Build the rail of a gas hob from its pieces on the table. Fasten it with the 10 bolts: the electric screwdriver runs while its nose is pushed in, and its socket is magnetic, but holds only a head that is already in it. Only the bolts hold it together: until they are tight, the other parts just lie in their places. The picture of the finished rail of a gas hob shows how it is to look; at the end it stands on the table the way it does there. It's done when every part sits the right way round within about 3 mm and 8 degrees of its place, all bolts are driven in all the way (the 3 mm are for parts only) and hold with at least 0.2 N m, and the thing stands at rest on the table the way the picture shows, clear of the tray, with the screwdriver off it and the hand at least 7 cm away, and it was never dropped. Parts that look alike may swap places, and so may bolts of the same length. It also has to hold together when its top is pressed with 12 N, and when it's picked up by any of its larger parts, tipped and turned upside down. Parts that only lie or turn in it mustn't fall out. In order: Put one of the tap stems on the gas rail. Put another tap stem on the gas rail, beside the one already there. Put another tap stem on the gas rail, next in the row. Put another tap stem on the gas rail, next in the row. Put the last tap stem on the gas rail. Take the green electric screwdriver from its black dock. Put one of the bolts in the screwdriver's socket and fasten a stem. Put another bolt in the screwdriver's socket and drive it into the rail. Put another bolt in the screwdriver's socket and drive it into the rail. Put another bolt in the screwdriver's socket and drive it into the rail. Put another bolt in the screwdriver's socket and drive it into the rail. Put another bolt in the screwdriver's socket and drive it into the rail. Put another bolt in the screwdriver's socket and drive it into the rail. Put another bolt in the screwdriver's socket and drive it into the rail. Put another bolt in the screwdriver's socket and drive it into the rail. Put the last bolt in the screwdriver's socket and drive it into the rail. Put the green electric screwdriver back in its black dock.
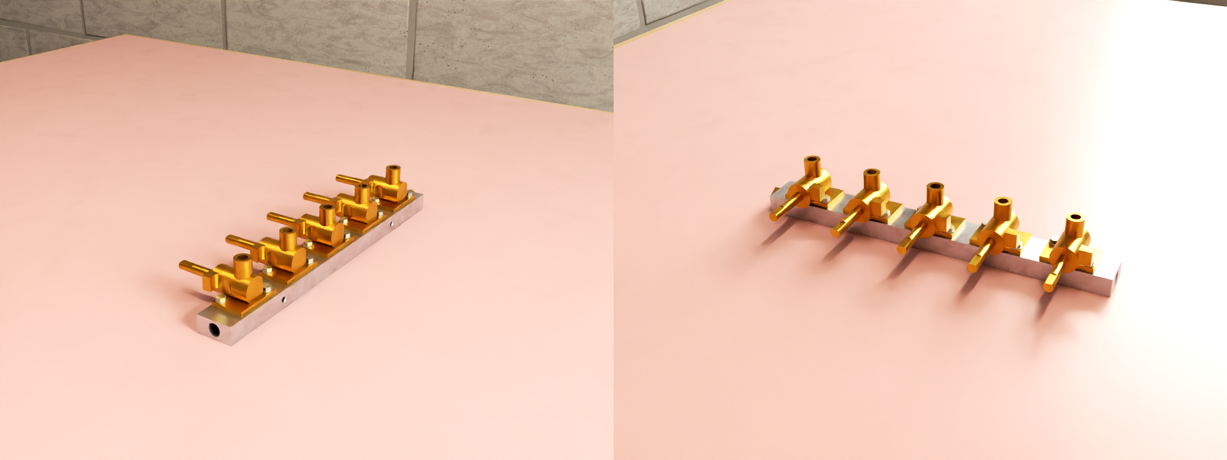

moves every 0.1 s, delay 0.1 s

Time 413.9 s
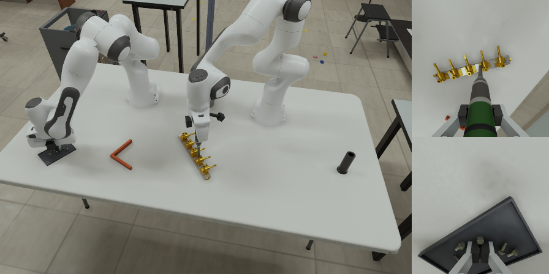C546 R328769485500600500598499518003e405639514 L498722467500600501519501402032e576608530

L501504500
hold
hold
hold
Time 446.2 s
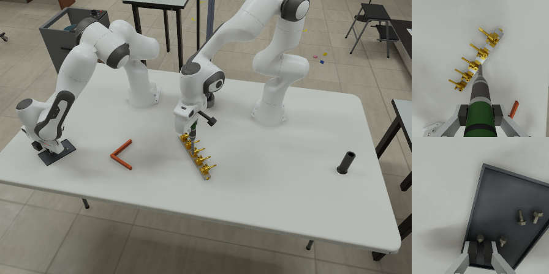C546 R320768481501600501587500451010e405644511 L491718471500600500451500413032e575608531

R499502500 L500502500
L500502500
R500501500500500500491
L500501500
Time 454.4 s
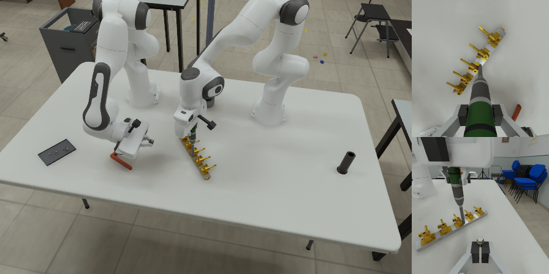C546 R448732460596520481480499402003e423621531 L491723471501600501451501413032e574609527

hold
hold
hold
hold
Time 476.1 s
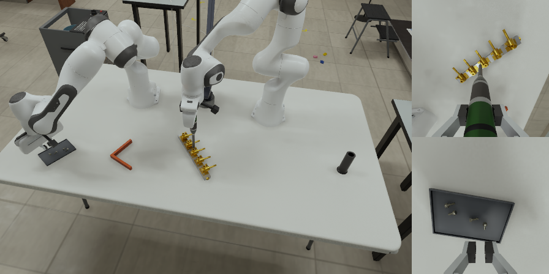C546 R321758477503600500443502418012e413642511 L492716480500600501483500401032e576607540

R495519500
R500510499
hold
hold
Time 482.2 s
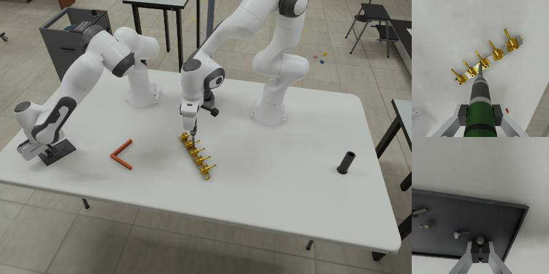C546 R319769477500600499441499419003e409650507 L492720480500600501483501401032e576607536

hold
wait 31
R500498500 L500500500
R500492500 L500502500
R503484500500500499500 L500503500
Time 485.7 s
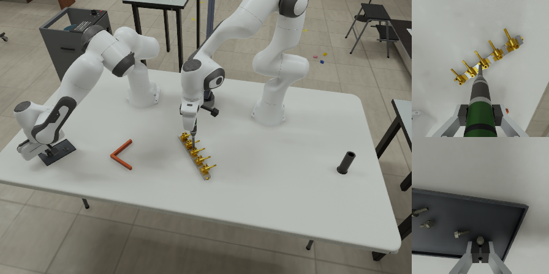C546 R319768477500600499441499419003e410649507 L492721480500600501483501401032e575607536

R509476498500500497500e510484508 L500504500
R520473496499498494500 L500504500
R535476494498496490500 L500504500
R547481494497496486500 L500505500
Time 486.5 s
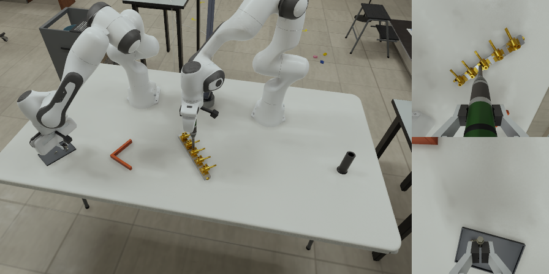C546 R350752473531595493451509413003e416630521 L491722480500600501483501401032e575608534

R555489492495494483500e501484517
R555489493495495484500
R555489492494495484500 L501504500
R556489492494496483500
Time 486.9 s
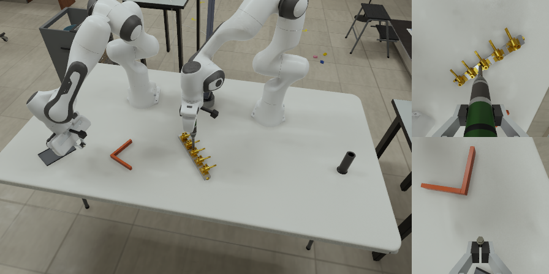C546 R370748470550586490459513410003e417625527 L491722480500600501483501401032e575608534

R555489492494496483500
R554489493493496484500e502493509
R554488493493496484500
R555488494493496484500 L500504501
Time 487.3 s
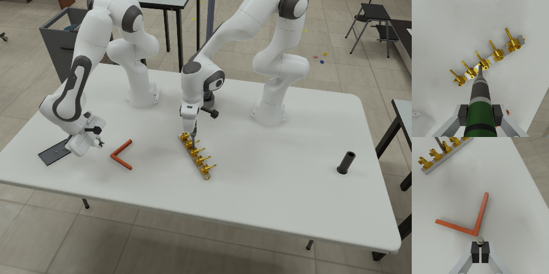C546 R393743467569571486468512406003e417620532 L492722480500600501483501401032e575608534

R555488493493497484500
R555489493493497484500
R554488493492497484500
R553488493492498484500
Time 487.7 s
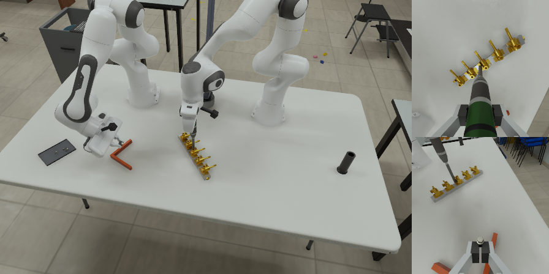C546 R416738464583553483475509404003e418619534 L491723480500600501483501401032e575608534

R554489493492498484500e510504495 L501504500
R552490493492498485500
R548491494493499486500
R538492496494500488500
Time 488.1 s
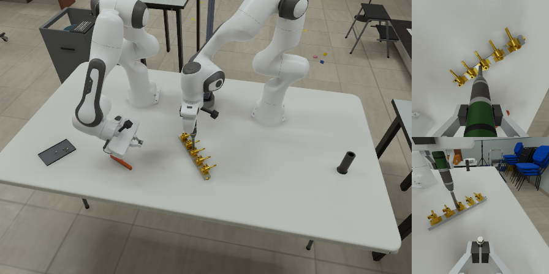C546 R438734461593531481479503402003e421620533 L492723480500600501483501401032e575608534

R526494498496499492500
R513497498498500496500
R505499498499500498500
hold
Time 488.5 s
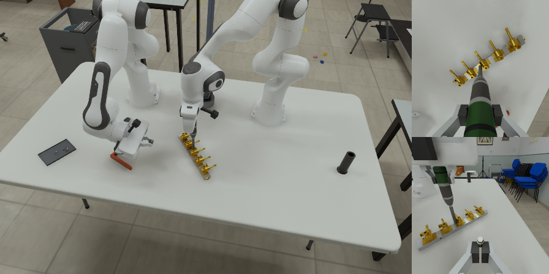C546 R448732460596521481480500402003e423621532 L492723480500600501483501401032e575608534

R500500500
L500504500
hold
hold
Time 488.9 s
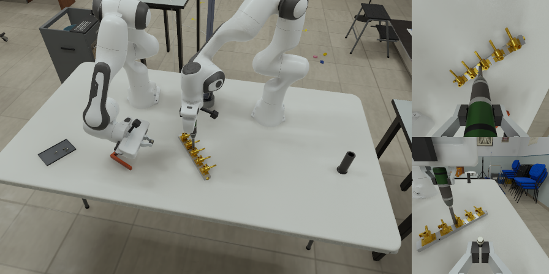C546 R448732460596520481480500402003e423621532 L491723480500600501483501401032e575608533

hold
hold
L501503501
hold
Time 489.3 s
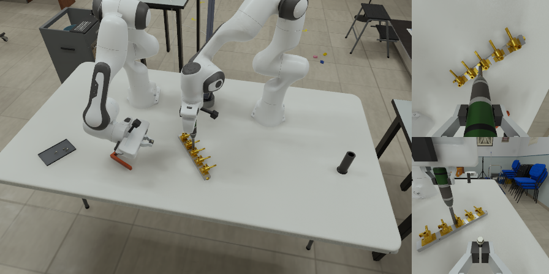C546 R448732460596520481480500402003e423621532 L491723480500600501483501401032e575608533

hold
L500503500
hold
hold
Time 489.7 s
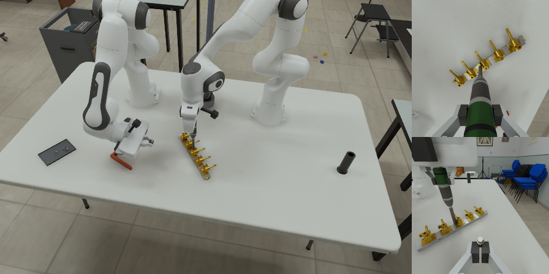C546 R448732460596520481480500402003e423621532 L491723480500600501484501401032e575608533

hold
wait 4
L501502500
L501499501
L501495501
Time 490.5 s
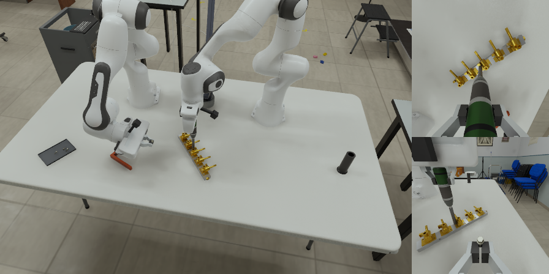C546 R448732460596520481480500402003e423621532 L492723480500600501483501401032e575608533

L500492501
L500487500
L500483500
L500482500
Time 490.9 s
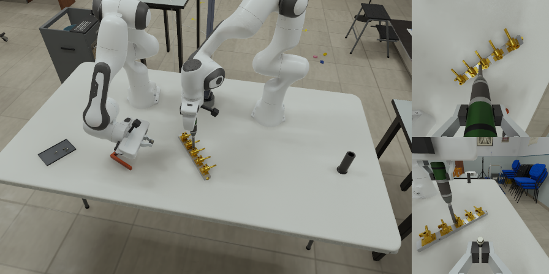C546 R448732460596520481480500402003e423621532 L492719480500600501483501401032e576607536

L500482499
L500484499
L500486500
L500489500
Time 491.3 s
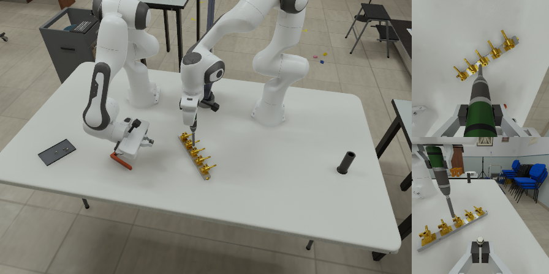C546 R448732460596520481480500402003e423621532 L492712480500600501483501401032e577607542

L500492500
L499496500
hold
L500499500
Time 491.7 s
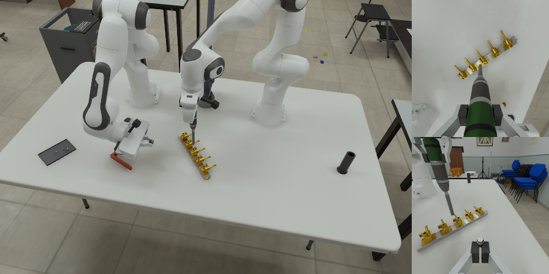C546 R448732460596520481480500402003e423621532 L492710480500600501483501401032e578607544

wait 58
L500498500
L500494500
L498488499500499500500
L490481496500497500500
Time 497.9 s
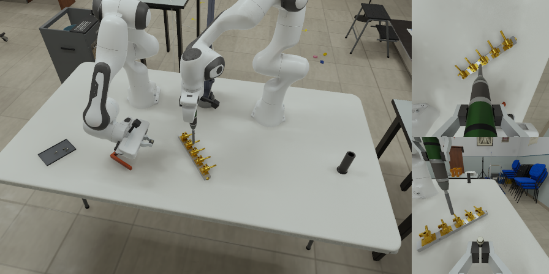C546 R448732460596520481480500402003e423621532 L491708480500600501484501401032e578607545

L481476492500496500500
L472473487500494500500
L465471484500492500500
L460471482500491500500
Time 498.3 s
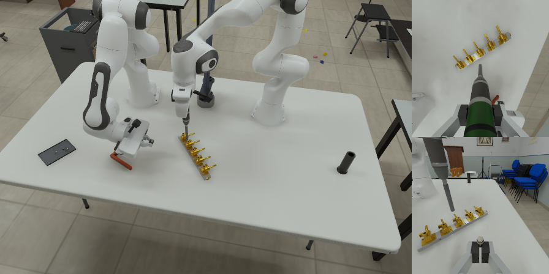C546 R448732460596520481480500402003e423621532 L480697475500600501493501400032e576607537

L458472482500491500500
L458474483500491500500
L459474483500491501500
L460476482500491501500
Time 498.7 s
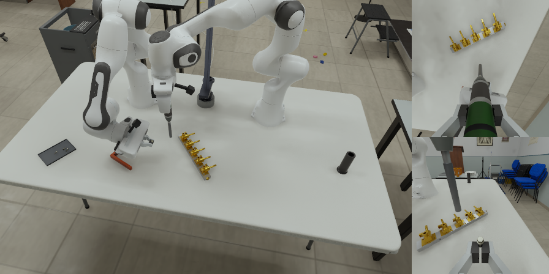C546 R448732460596520481480500402003e423621532 L463685467500600500507500400032e569613520

L462480483500492501500
L468490487500494500500
L477499491500495500500
L488508495
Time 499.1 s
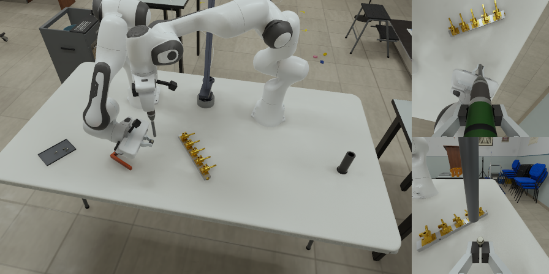C546 R448732460596520481480500402003e423621532 L450680462500600501516501401032e561620510

L495510499
hold
hold
hold
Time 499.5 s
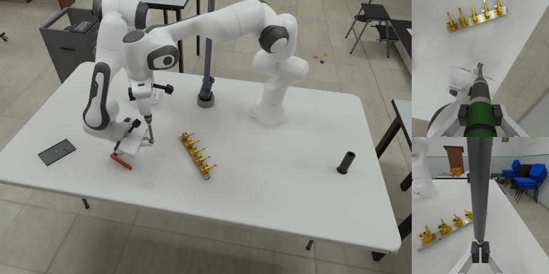C546 R448732460596520481480500402003e423621532 L448683461500600501518501402032e558622508

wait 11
L500500500
hold
hold
hold
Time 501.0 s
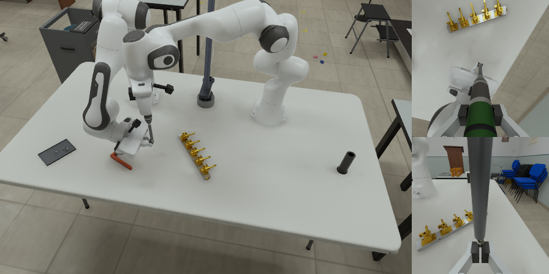C546 R448732460596520481480500402003e423621532 L448683461500600501518501402032e558622508

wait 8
L500501499
L500502499
L500503500
L500502500
L500502500
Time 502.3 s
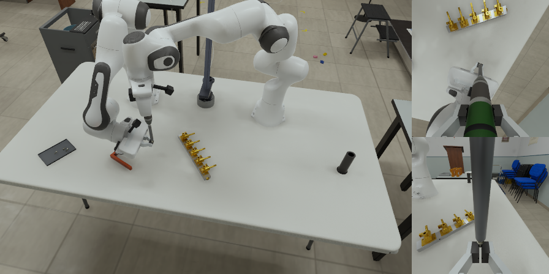C546 R448732460596520481480500402003e423621532 L448685461500600501518501402032e558622508

hold
L500501501
L500502500
L500502500
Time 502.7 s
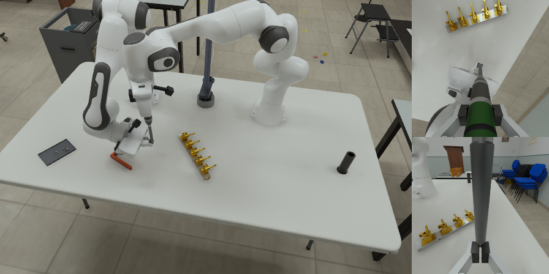C546 R448732460596520481480500402003e423621532 L448685461500600501518501402032e558622507

L500502500
hold
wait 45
R500500500500500500515
R500500500500500500509
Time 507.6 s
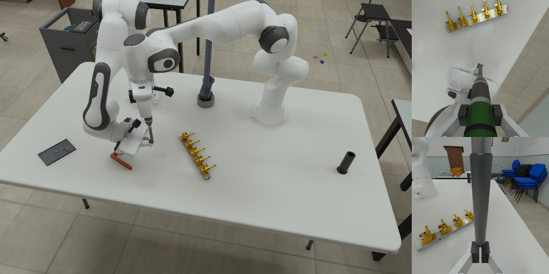C546 R448732460596520481480500402003e423621532 L448686461500600501518501402032e558623507

hold
hold
hold
hold
R498500500
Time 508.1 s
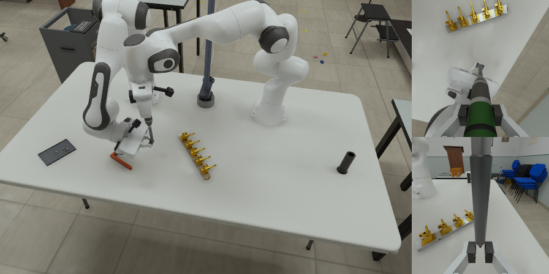C546 R448732460596520481480500402012e423621532 L448686461500600501518501402032e558623507

R493500501
R485501503
R472502505498500502500
R461503507496499506500 L501499501
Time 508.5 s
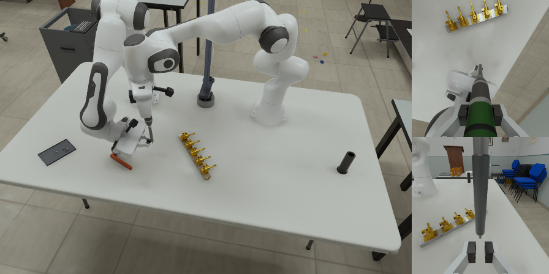C546 R444732461596521481480500402012e422621531 L448686461500600501518501402032e558623507

R451505507493497511500e491498502 L505501503
R447508507491496516500 L512504507
R445511507489494520500 L522509513
R445511507488492522500 L531512519
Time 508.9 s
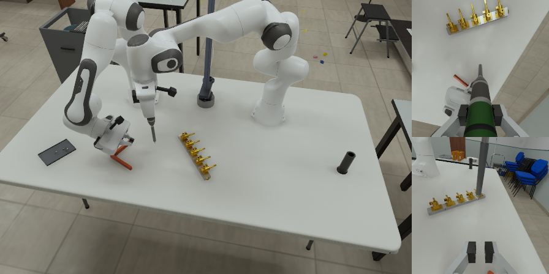C546 R420735465590539482488482402012e417620533 L453689464500600501518501402032e562619511

R445512507488491523500 L538515524
R445512506489490523500e498499502 L543516526500500500500
R444512505490489523500 L545518527
R444512506491488523500 L544520526
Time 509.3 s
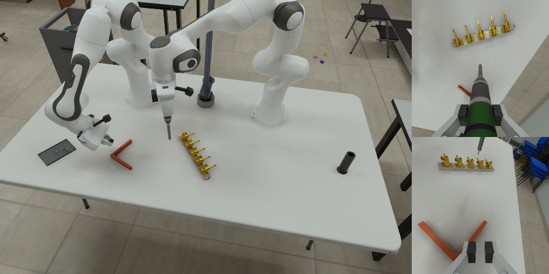C546 R400739467578560485507467406012e415619533 L468695474499600501518501402032e570611523

R443512507491487523500 L540525524
R444512507492486523500e501504494 L533529520
R444512506493486523500 L520533513
R445512505494485522500 L509532506
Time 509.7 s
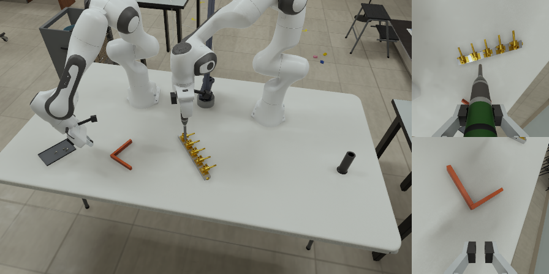C546 R376744470558581489537462415012e414621532 L484707483499600501518501402032e576607541

R445513506496484522500 L503526502
R444513507497484522500e502514484 L500516500
R444513507498483522500 L500507500
R444513506499482521500 L500501500
